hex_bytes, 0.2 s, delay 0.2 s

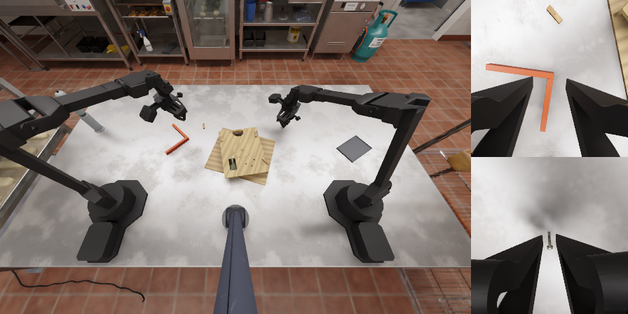R 250 622 550, 0 100 0, -67 0 -75, 12. L -239 506 491, 11 98 13, 77 0 -64, 30. Head 0 60. Camera 1412, 0 87 50, 100 0 0

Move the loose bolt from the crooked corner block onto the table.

80B7FD83F804806808CF18008008008008008008B2800800
